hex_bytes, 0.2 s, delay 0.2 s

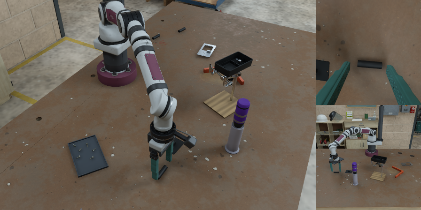R 18 734 560, 1 100 0, -53 0 -85, 68. Camera 767, 0 66 75, 100 -1 0

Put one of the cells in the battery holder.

80A805806800800800277
